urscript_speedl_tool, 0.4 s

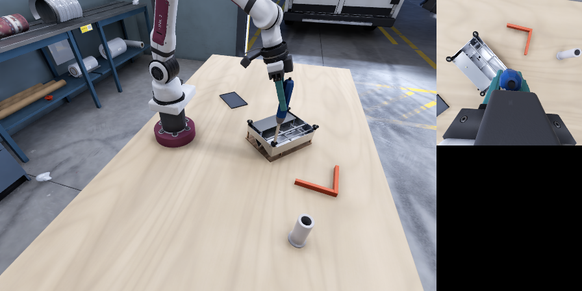R 199 345 582, 32 94 -10, -30 0 -96, 29. Camera 591, 0 66 75, 100 0 0

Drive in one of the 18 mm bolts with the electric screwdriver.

speedl(in_tool([-0.003, 0.001, 0.006, 0.00, 0.00, 0.00]), a=5)
rq_move(254)
